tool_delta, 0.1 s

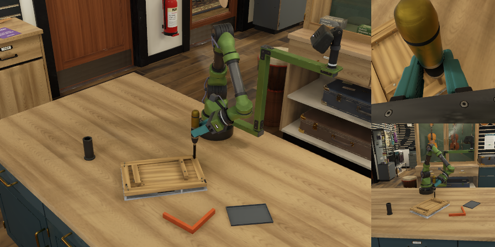R 44 880 1471, -79 57 22, 27 0 96, 31. Camera 1051, 0 50 87, 100 0 0

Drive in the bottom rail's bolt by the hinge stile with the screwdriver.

R499500501500500500469
